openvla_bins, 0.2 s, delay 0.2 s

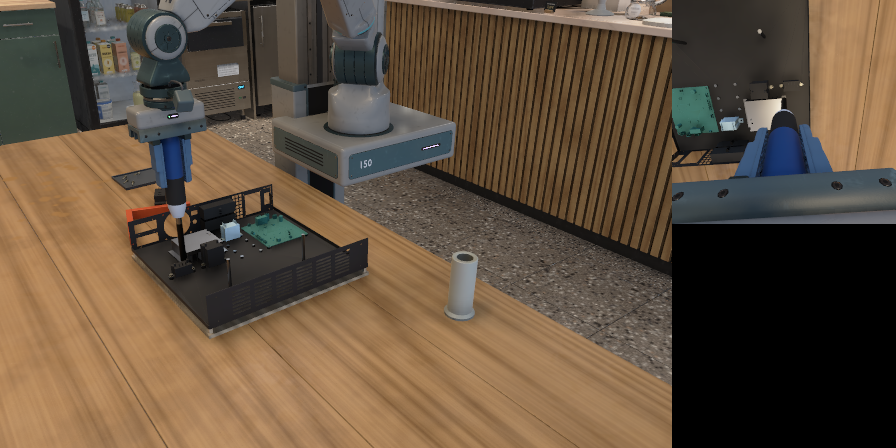R -266 -78 992, 0 90 43, -78 26 -56, 32. Base. Camera 1304, 0 -90 -43

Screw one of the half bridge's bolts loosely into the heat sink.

128 126 127 128 128 128 0 128 128 128
